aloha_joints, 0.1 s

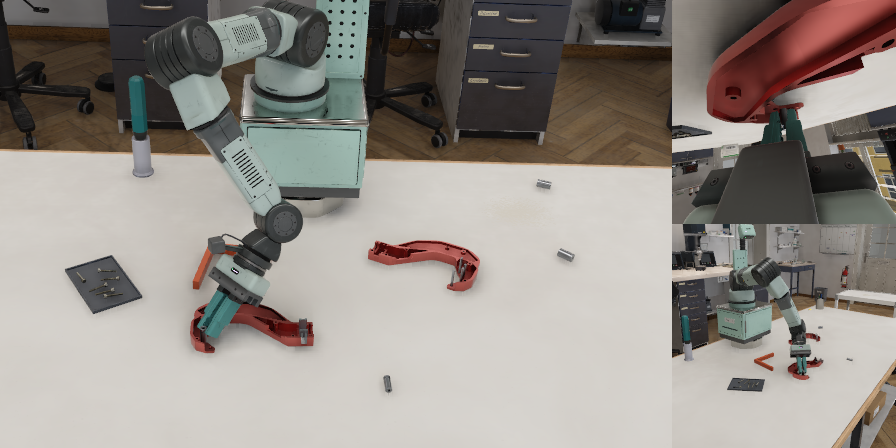R joints 33 72 34 116 44 -68 151, 491 -162 30, 48 -51 -71, 73 68 0, 11. Camera 1730 -39 1091, -83 6 -56, 4 100 5
[0.576, 1.255, 0.602, 2.029, 0.764, -1.180, 2.643, 0.12]

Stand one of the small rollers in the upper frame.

[0.576, 1.255, 0.602, 2.029, 0.764, -1.180, 2.643, 0.28]
